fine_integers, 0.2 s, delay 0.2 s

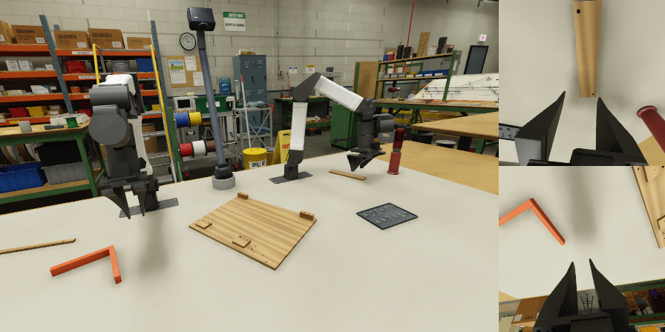R 366 -302 902, 31 -1 -95, 1 100 0, 26. L 205 537 812, 13 4 -99, -14 99 3, 56. Camera 891 -222 1161, -88 34 -33, 38 93 -5
36552,-30238,90158,75,28249,-83,2606,20478,53684,81209,-2039,29983,522,5560

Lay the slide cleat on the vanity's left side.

36554,-30232,90155,63,28252,-77,2606,15941,53219,80165,-5548,29397,374,5539
